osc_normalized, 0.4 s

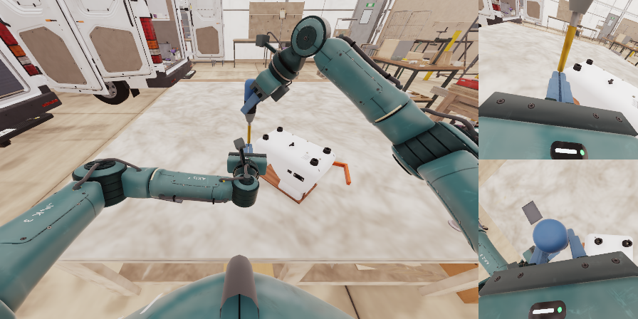R 570 -29 363, 33 52 -79, 85 -53 1, 36. L 559 -31 224, 99 -9 -13, -9 -100 0, 2. Base. Head 0 40. Camera 115 0 544, 77 0 -64, 0 -100 0

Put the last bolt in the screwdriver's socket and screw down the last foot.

[0.004, -0.004, 0.004, 0.002, 0.005, -0.453, 0.52, 0.000, 0.000, 0.000, 0.000, 0.000, 0.000, 1.00, 0.000, 0.000, 0.000, 0.000, 0.000]
